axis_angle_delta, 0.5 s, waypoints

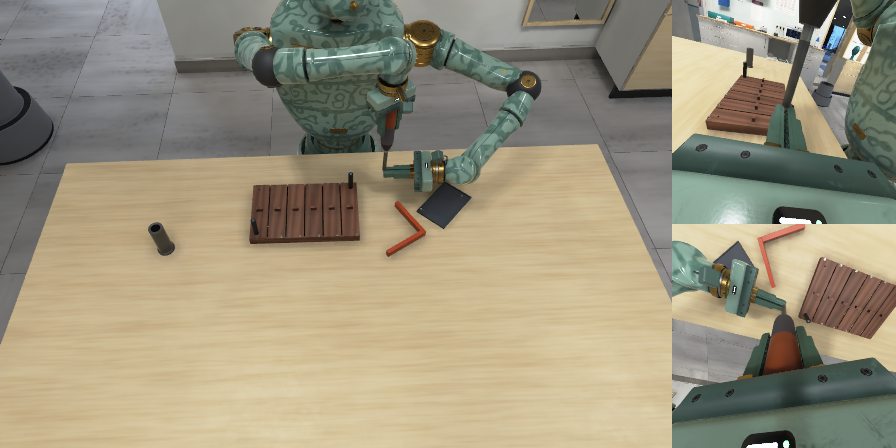R 439 120 298, 1 0 -100, 50 -86 0, 34. L 440 130 128, -8 -99 -9, -100 8 1, 3. Base. Camera 1361 -21 1190, -58 0 -82, 2 100 -1

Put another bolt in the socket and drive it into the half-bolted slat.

right position: 0.0 0.0 -0.2; rotation: -0.21 0.92 -0.34 0.1; gripper: 0.0
left position: -0.1 0.0 -0.5; rotation: -0.95 -0.23 0.21 0.4; gripper: 1.7
base: 0.0 0.0 0.0
